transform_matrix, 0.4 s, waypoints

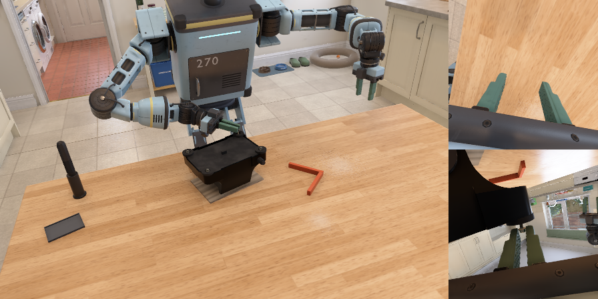R 398 -36 914, 64 75 -18, -76 65 1, 11. L 418 499 952, 0 1 -100, 98 18 0, 51. Base. Camera 1506 -374 1550, -82 21 -53, 29 95 -7
right matrix: -0.120 -0.762 0.636 0.398 -0.128 0.648 0.751 -0.036 -0.984 0.008 -0.175 0.914; gripper: 0.011
left matrix: -0.177 0.984 -0.002 0.418 0.984 0.177 0.007 0.499 0.008 0.000 -1.000 0.952; gripper: 0.051
base: 0.000 0.000 0.000

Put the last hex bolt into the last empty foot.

right matrix: -0.120 -0.762 0.636 0.398 -0.128 0.647 0.751 -0.036 -0.984 0.008 -0.175 0.912; gripper: 0.000
left matrix: -0.178 0.984 0.005 0.418 0.984 0.178 0.007 0.500 0.006 0.006 -1.000 0.952
